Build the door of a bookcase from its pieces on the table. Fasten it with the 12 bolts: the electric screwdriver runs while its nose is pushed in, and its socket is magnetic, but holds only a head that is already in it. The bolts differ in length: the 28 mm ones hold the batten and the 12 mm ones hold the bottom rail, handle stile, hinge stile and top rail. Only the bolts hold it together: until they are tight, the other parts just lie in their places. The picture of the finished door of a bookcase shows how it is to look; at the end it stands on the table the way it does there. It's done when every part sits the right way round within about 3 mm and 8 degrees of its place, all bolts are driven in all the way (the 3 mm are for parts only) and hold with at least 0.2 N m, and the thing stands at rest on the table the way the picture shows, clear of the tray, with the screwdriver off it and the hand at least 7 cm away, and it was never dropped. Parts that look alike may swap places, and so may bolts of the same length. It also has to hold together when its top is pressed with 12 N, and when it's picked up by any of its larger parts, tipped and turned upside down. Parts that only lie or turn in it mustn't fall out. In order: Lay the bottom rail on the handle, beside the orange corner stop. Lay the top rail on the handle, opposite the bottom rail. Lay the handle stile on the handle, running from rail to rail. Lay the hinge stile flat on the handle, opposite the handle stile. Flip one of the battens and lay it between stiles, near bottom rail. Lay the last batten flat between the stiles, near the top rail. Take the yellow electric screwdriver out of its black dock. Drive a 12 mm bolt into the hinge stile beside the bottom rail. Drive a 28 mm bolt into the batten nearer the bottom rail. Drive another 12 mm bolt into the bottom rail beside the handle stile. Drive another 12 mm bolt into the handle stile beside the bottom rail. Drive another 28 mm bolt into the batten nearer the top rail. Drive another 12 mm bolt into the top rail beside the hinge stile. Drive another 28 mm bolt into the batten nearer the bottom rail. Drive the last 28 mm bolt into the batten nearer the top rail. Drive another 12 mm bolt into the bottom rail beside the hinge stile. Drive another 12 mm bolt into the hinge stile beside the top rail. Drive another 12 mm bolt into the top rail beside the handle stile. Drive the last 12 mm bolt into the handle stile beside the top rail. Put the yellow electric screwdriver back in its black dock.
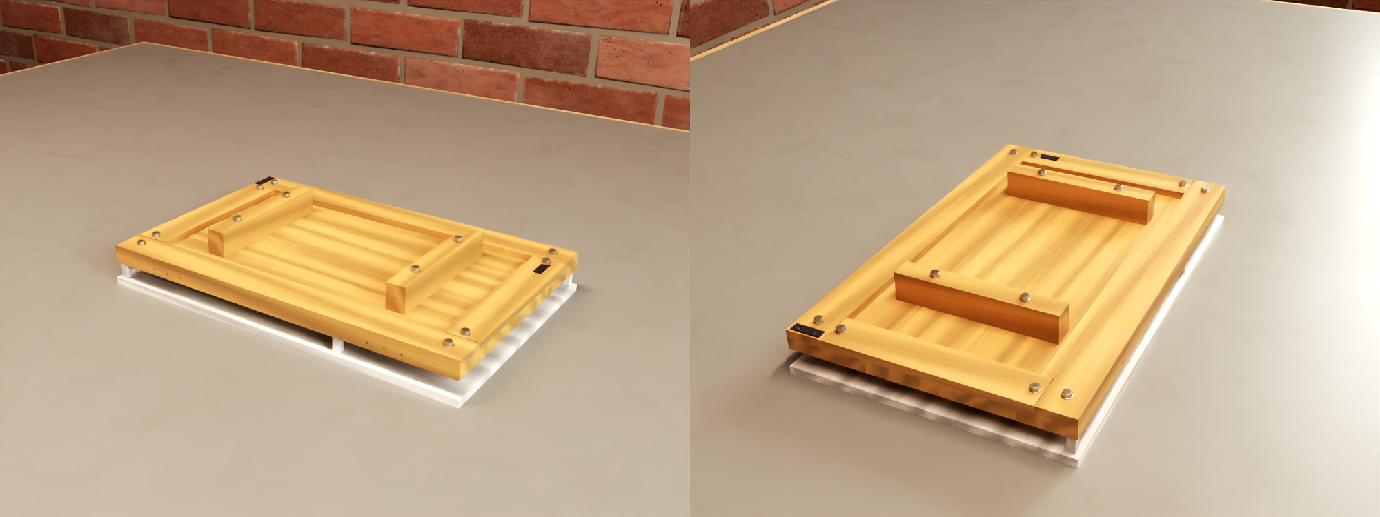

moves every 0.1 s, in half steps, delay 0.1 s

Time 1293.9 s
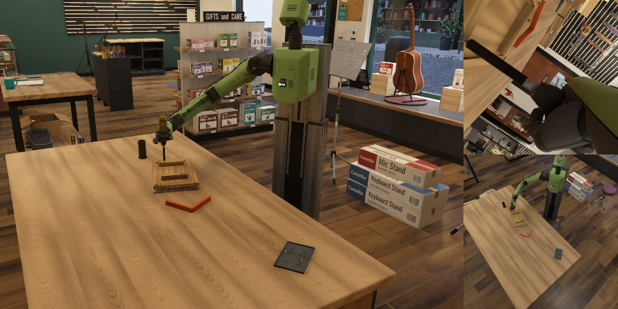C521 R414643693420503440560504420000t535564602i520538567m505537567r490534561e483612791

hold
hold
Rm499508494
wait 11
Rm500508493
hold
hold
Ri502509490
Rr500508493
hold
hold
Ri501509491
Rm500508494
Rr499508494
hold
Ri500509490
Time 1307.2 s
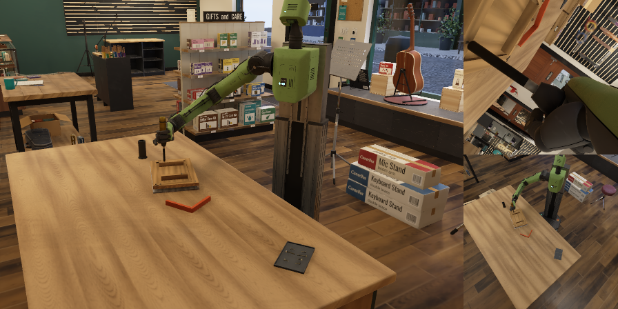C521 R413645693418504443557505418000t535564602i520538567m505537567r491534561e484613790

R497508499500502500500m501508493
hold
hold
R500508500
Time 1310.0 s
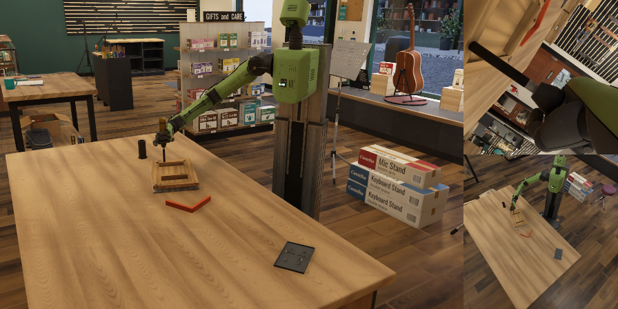C521 R413646693418504443557505418000t535564602i520538567m506537567r491534561e484614790

hold
hold
hold
hold
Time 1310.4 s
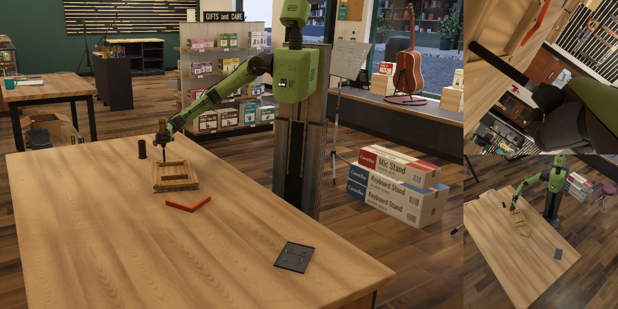C521 R413646693417505444556505418000t535564602i520538567m506537567r491534561e484614790

Rm499508494
hold
Ri501509490
hold
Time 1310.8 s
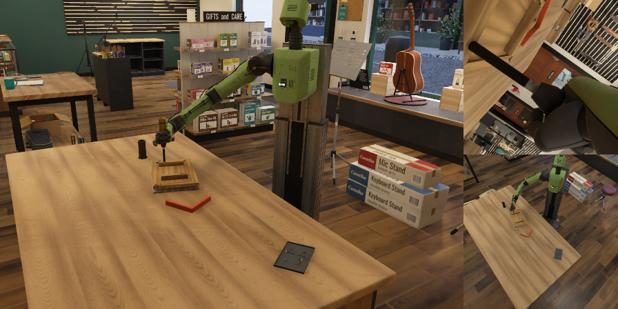C521 R413646693417505444556505418000t535564602i520538567m505537567r491534561e484614790

hold
hold
Rm500508493
R500506500
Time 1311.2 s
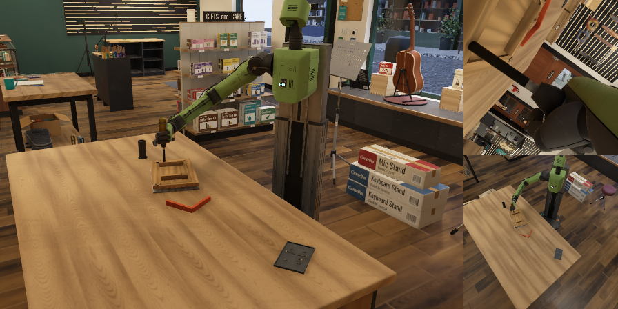C521 R413646693417505444556505417000t535564602i520538567m505537567r491534561e484614790

R502502499498500501500
R502500499498498501500
R503500501498496501500m501508494
R499500503497496497500
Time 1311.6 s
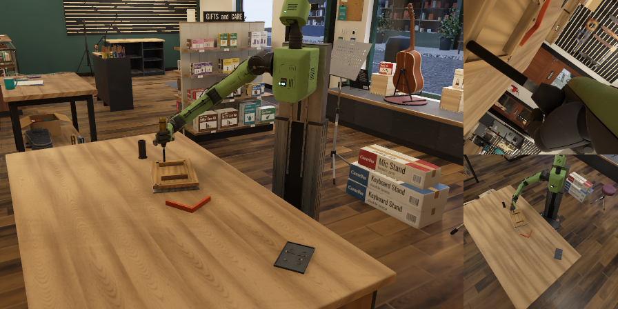C521 R413645693418505443557505418000t535564602i520538567m505537567r491534561e484613790

R489502509488498487500i500509490
R482504514483498479500
R479506517482498477500
R479508517482500477500
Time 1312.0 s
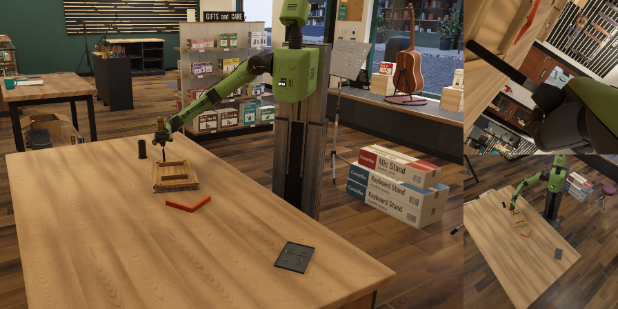C521 R411646695419507441559495419000t535564602i520538567m506537567r491534560e484614789

R481508517485502478500
R480510515485502478500m499508493
R480510515485502480500i501509490
R482510514487502479500
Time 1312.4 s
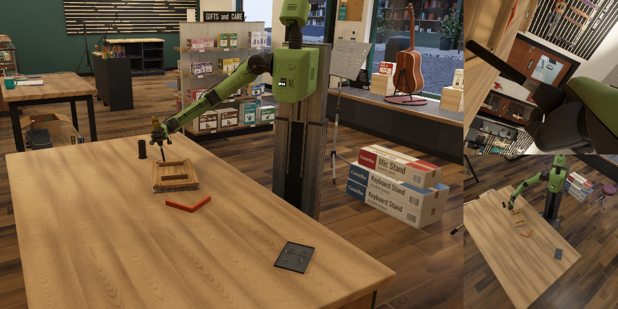C521 R407648698421511440556477421000t535564602i520538567m506537567r491534561e484616786

R486510512488502481500
R489504509490502487500
R493494505493500492500r499508494
R497482499498496494500
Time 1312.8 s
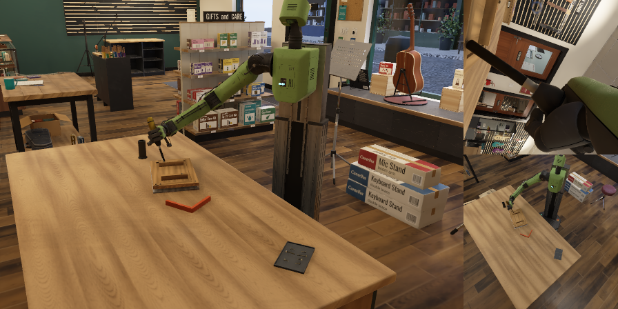C521 R404650701422516440552463423000t535564602i520538567m505537567r491534560e484618783

R504470494503494497500m500508494
R509472490510496498500
R513486488518500497500
R515498489518502497500i502509490
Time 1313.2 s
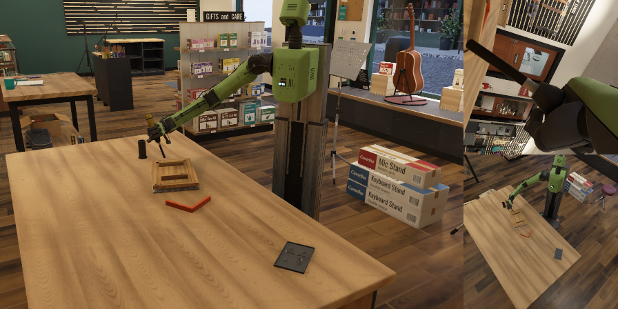C521 R404646700424518438553463424000t535564602i520538567m505537567r490534561e482615785

R510500494512502497500
hold
hold
hold
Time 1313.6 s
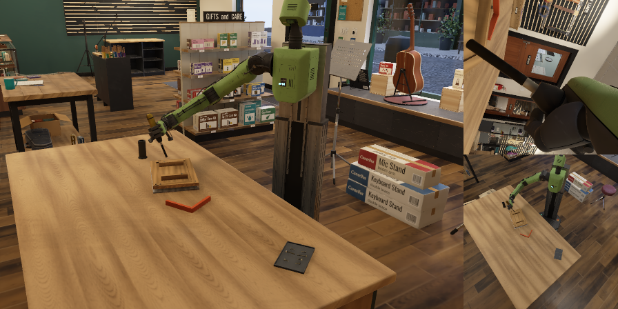C521 R406646699423524441551469420000t535564602i520538567m505537567r490534561e481612788

hold
Rm501508493
Rr500508493
Ri501509491
hold
hold
Rm499508494
Ri500509490
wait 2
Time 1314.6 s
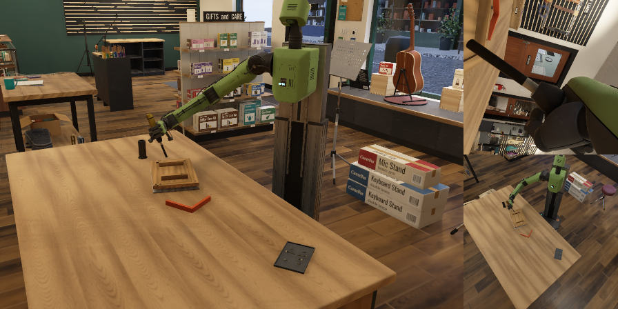C521 R406646699423524441552469420000t535564602i520538567m505537567r491534561e481612788

hold
Rr499508494
hold
hold
hold
hold
Ri501508490
Rm500507493
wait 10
Rr499507493
hold
hold
Ri502509490m500508494
